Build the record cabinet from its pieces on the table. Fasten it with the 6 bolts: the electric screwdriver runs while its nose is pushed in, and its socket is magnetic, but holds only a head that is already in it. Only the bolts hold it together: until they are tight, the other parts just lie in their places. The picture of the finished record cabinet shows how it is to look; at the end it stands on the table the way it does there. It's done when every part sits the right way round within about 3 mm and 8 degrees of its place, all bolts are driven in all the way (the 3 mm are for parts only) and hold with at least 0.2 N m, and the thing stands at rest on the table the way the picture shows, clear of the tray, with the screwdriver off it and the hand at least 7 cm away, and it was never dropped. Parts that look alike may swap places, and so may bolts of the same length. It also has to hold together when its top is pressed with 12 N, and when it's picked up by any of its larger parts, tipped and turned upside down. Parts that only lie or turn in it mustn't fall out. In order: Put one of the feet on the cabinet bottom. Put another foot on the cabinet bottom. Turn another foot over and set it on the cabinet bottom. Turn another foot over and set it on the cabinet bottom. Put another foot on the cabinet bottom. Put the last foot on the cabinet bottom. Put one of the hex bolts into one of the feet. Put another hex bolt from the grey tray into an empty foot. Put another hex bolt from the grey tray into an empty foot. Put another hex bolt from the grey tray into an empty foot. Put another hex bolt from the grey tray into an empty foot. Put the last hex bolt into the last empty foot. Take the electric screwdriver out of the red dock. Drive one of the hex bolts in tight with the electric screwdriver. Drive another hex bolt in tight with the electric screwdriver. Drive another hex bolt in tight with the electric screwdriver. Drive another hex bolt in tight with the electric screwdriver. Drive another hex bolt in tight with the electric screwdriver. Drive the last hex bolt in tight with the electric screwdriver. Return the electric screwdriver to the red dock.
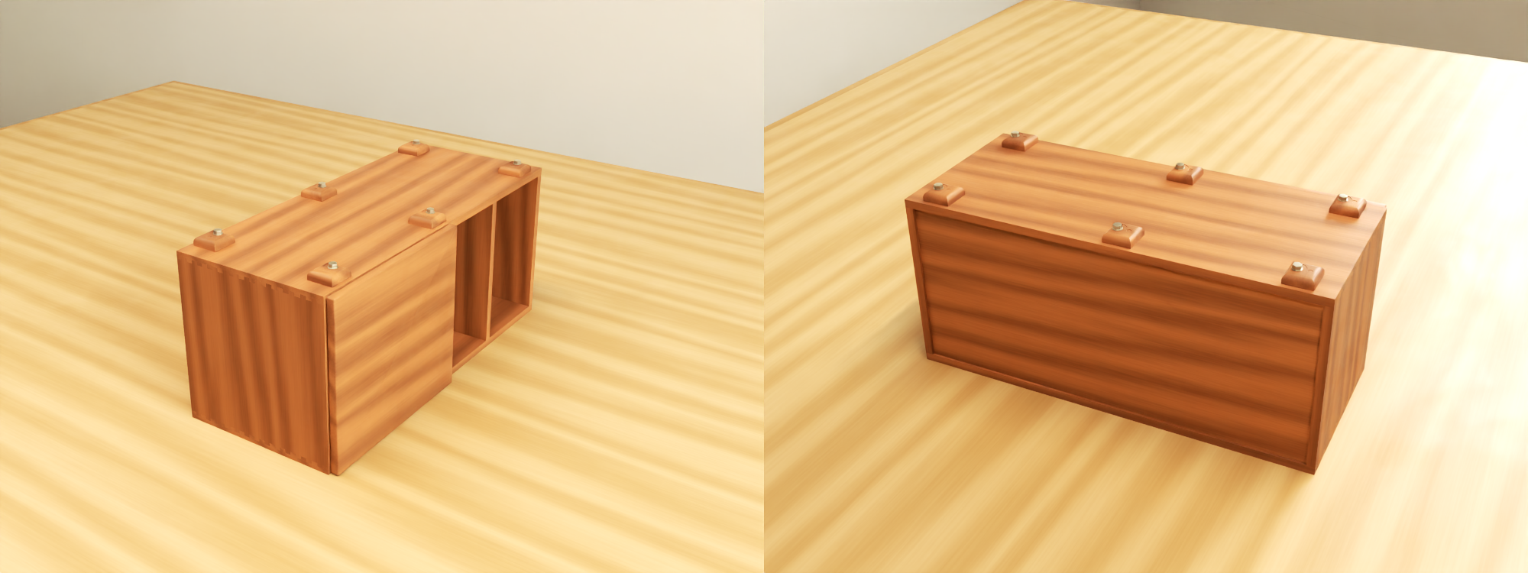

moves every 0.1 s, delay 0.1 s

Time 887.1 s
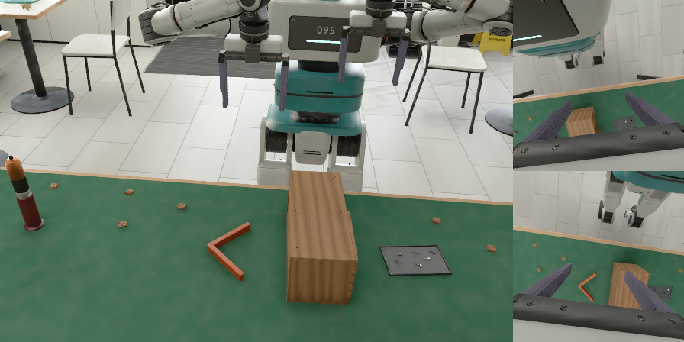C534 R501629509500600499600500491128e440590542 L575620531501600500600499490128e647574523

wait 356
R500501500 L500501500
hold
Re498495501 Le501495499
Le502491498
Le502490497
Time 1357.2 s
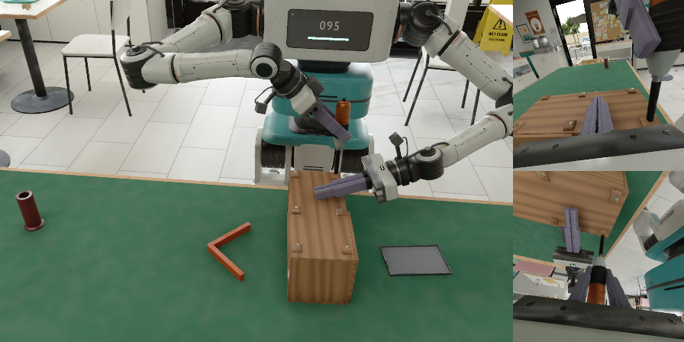C534 R556637490573568506492500600033e436602505 L539664467404529494494501600002e665623508

R497509499
R497509498
hold
hold
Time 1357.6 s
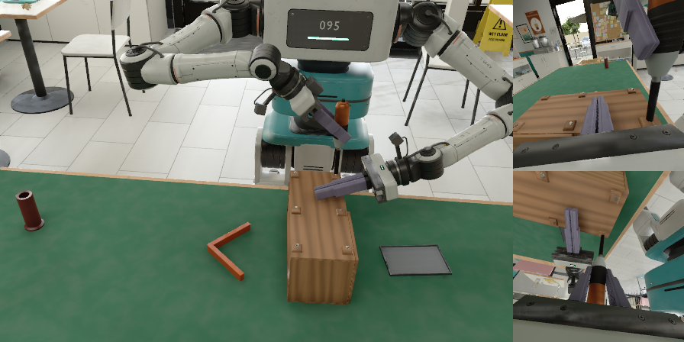C534 R556638490573568506492500600033e436603505 L539664467404529494494501600002e665623508

R498509499
hold
R498509499
hold
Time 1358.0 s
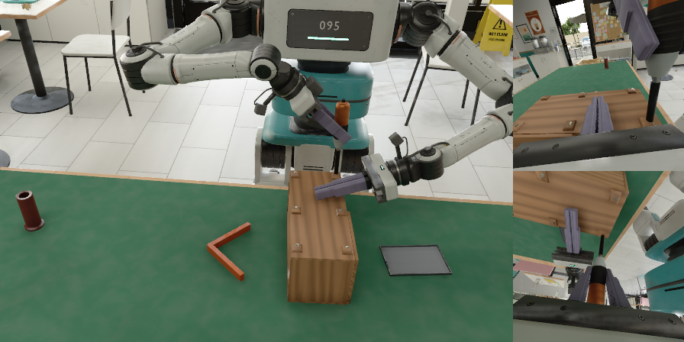C534 R556638490573568506492500600033e436603505 L539664467404529494494501600002e665623508

R498509499
hold
hold
R498509499
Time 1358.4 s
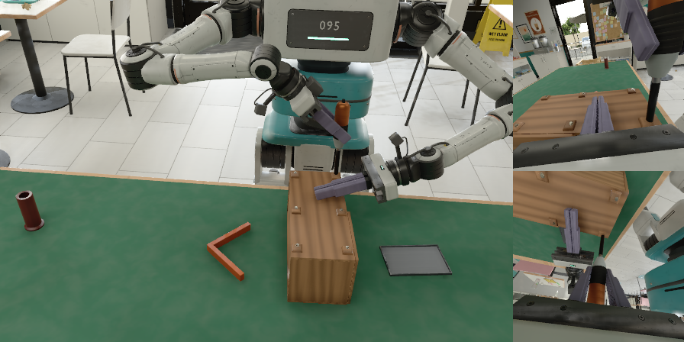C534 R556638490573568506492500600033e436603505 L539664467404529494494501600002e665623508

hold
R498509499
hold
R498509499
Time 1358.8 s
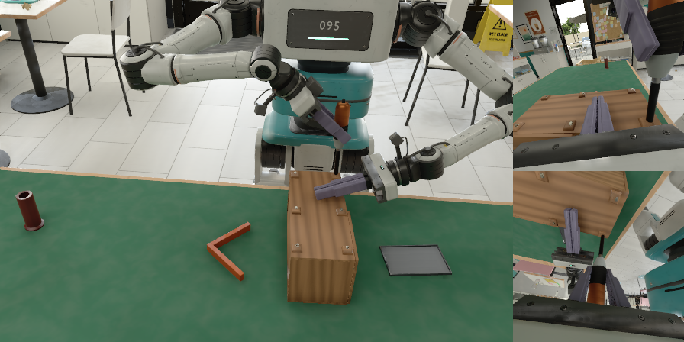C534 R556638490573568506492500600033e436603505 L539664467404529494494501600002e665623508

hold
R498510499
hold
hold
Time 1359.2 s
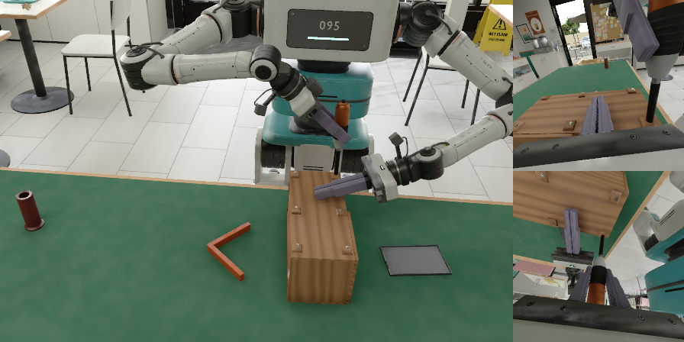C534 R556638490573568506492500600033e436603505 L539664467404529494494501600002e665623508

hold
hold
R498510499
hold
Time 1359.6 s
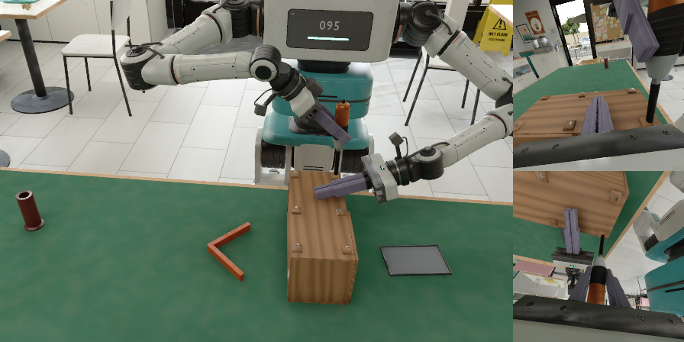C534 R556639490573568506492500600033e436603505 L539664467404529494494501600002e665623508

hold
hold
hold
hold
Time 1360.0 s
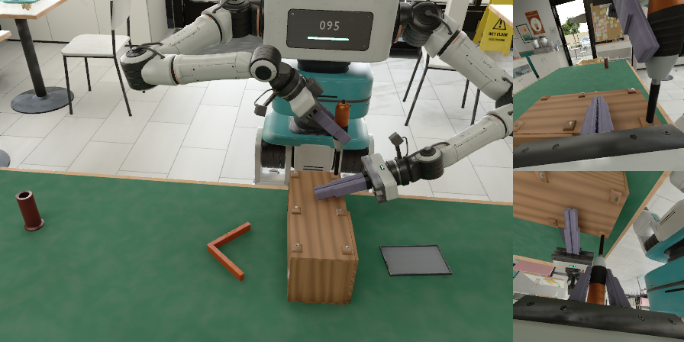C534 R556639490573568506492500600033e436603505 L539664467404529494494501600002e665623508

hold
hold
hold
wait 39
R499507499
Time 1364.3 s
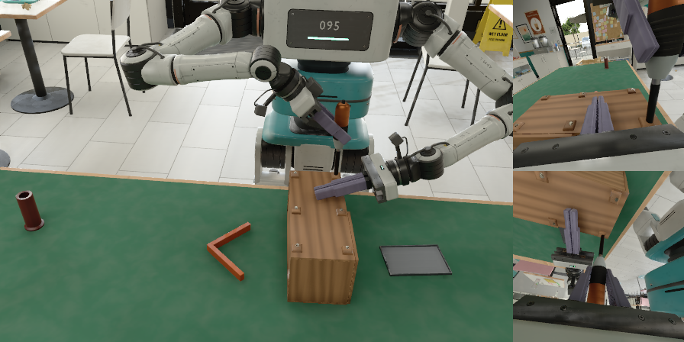C534 R556639490573568506492500600033e436603505 L539664467404529494494501600002e665623508

R501503499
R502499499e504492494
R501496499
R500495499
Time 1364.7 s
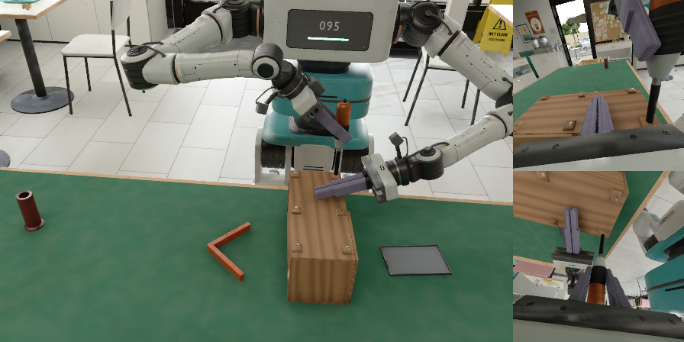C534 R556638490572569506492500600033e437601504 L539664467404529494494501600002e665624508

R500494499
R500494499
R500495499
R500494499499499500500
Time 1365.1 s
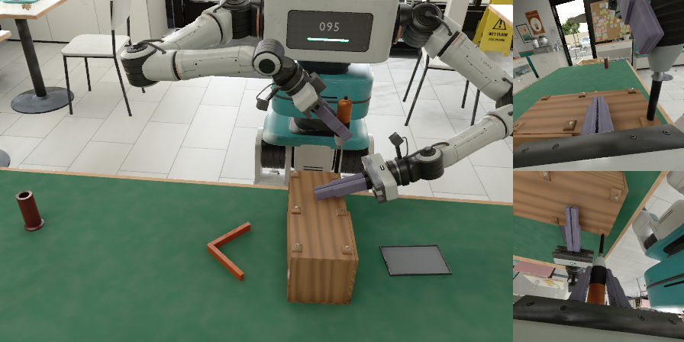C534 R557636490572570506492500600033e437600503 L539664467404529494494501600002e665624508

R499491499497497502500
R495489499494493504500
R486487498490489506500
R474487498487486508500 L502510501
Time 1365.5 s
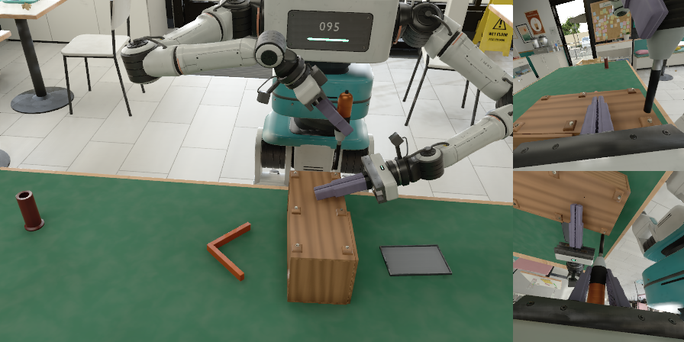C534 R556632489569572506487505599033e438597502 L539664467404529494494501600002e665624508

R462490498486484509500 L502507501
R454493499486482510500 L502503501
R448496499486481510500 L502500500
R446497498486481511500 L502495500
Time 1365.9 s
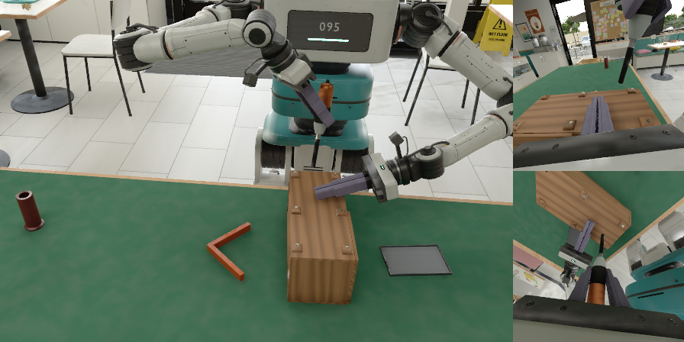C534 R540628488558581505462521590033e433591506 L540664467405530494494500600002e665623508

R446499498488481511500 L502491500
R447499498489480511500 L504489500
R446499498489479511500 L507485501
R446499498490479512500 L510479501500500500538
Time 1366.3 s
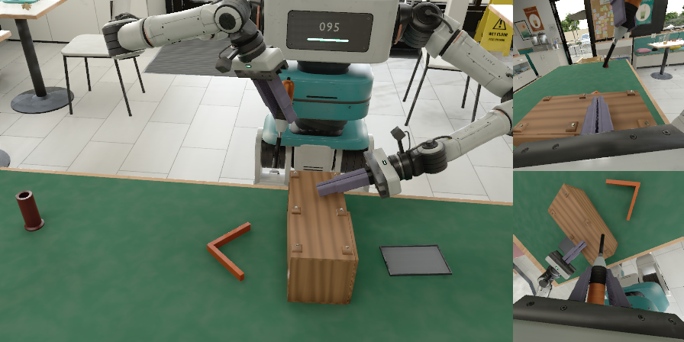C534 R517627487544590503434530569033e425589517 L541661467405531494494500600002e667619507

R446500497491479512500 L514472501
R446502496492478512500e489496521 L516468500
R446503496493478512500 L518467500
R446504496494478512500 L517471501
